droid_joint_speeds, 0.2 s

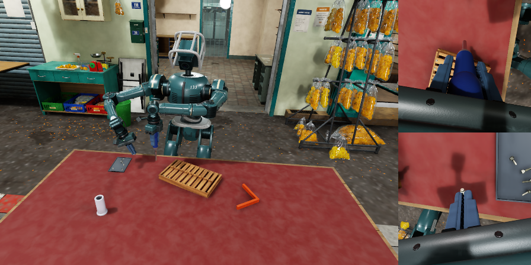R joints 69 58 -81 97 -80 74 22, 444 -229 839, -9 38 -92, 21 -90 -39, 2. L joints 90 -1 -85 71 -91 94 -28, 471 -73 953, -1 -1 -100, -99 16 1, 36. Torso joints 360. Base. Camera 1544 399 1625, -87 -18 -47, -22 98 3

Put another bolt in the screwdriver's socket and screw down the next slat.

[-0.32, 0.06, 0.24, 0.07, 0.29, -0.57, -1.22, 1.00, 0.00, 0.00, 0.00, 0.00, 0.00, 0.00, 0.00, 1.00, 0.000, 0.000, 0.000, 0.00]
